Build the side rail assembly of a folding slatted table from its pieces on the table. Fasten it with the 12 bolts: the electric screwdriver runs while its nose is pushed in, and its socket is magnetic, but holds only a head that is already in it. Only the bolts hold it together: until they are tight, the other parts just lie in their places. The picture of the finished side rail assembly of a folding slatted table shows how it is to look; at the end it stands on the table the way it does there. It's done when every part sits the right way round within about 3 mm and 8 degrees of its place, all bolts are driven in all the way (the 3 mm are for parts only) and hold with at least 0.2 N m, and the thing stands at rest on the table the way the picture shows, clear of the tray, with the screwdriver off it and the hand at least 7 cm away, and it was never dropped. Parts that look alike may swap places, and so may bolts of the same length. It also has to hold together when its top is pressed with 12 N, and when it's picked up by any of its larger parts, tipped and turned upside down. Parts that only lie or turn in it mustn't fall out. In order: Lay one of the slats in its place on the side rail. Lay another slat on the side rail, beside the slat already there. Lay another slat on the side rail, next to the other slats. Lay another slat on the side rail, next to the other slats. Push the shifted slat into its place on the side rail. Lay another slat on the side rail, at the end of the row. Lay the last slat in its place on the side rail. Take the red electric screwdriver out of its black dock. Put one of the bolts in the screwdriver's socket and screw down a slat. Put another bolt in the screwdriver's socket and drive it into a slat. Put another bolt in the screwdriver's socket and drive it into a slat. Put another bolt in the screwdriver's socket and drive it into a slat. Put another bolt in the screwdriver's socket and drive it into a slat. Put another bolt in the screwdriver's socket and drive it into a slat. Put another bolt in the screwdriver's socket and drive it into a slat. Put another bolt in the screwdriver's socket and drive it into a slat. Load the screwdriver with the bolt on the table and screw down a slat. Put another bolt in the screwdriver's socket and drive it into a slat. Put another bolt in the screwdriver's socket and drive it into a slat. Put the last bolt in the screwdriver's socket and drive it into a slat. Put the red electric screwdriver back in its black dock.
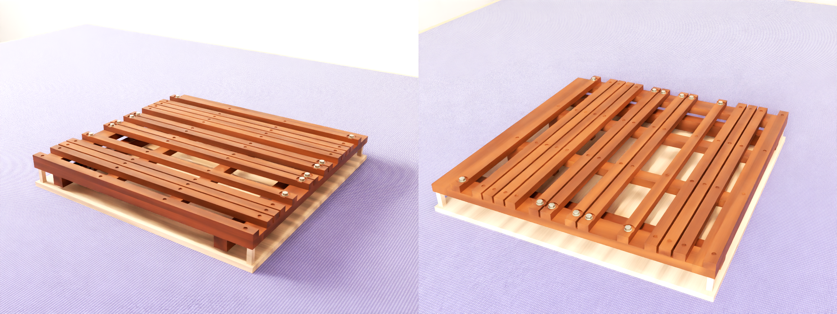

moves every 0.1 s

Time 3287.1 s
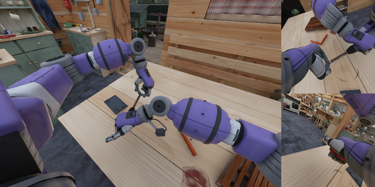C543 R480602293471595486404472506000t567594579i521535572m505535571r489533566e576556258 L500585336466593487416476549000t517460606i519446608m507455563r490457556e432544325 E536544

Lt500503500i499497500
Lt500503500i499497500m500501503r500501503
Lt500503500m500501507r500501505
Li500498500m500502507r500501505
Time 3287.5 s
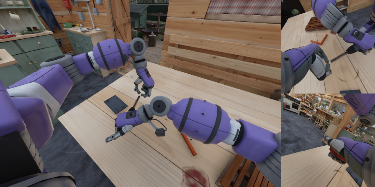C543 R480602293471595486404472506000t567594579i521535572m505535571r489533566e576556258 L500585336466593487416476549000t517462606i519443608m507456564r490458557e432544325 E536544

Lt500504500i499496500m500500505r500501506
Lm500499504r500501505
Lt500503501m500499503r500501504
Li500499500
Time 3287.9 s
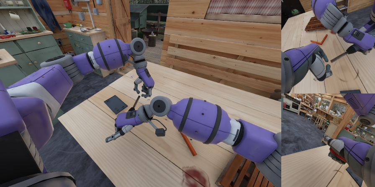C543 R480602293471595486404472506000t567594579i521535572m505535571r489533566e576556258 L500585336466593487416476549003t517466606i518439608m507456572r490459564e432544325 E536544

Lm500500502
Lr500500501
hold
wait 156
R499499498501500500500 L503501498501498499500
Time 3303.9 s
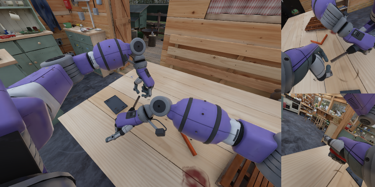C543 R480602293471595486404472506000t567594579i521535572m505535571r489533566e576556258 L500585336466593487416476549005t517467607i518439608m507456574r490459566e432544325 E536544

R497499493502499503500 L509503494504494497500
R495499485503498508500 L518505489507488493500i500501500
R491499475505497513500 L530509482509481489500
R488500469506496516500 L539511478510476486500t500499499
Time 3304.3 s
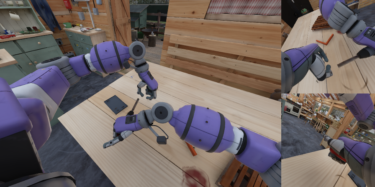C543 R477602287462592489408462503000t567594579i521535572m505535571r489533566e579561254 L508588332476597491408480533004t517467607i518439608m507456574r490459566e429545323 E536544

R488501468507496517500 L542510475510474483500t500499500e489505493
R489502472507497515500 L540512475508475483500
R492501479505498511500 L533519478506478485500
R495501486503498507500 L525528483503484488500
